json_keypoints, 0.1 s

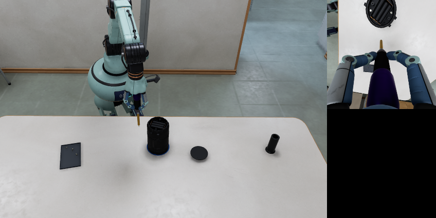R 506 -159 305, 0 -1 -100, 74 -67 1, 21, tips 0 -19 146, 17 11 146, -15 9 146. Base. Camera 1341 -573 1109, -62 41 -66, 54 84 1
{"arm": {"points": [505.9, -157.2, 425.0, 490.9, -145.1, 304.8, 521.5, -172.7, 305.3], "thumb": [0.0, -18.5, 145.8], "index": [16.6, 10.5, 145.9], "middle": [-14.9, 9.4, 145.5]}, "base": [0.0, 0.0, 0.000]}

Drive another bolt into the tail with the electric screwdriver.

{"arm": {"points": [516.7, -129.0, 430.4, 500.4, -117.2, 310.2, 534.3, -143.4, 310.7], "thumb": [2.0, 13.5, 125.7], "index": [-20.4, -16.0, 109.4], "middle": [17.1, -8.6, 119.5]}, "base": [0.0, 0.1, 0.000]}
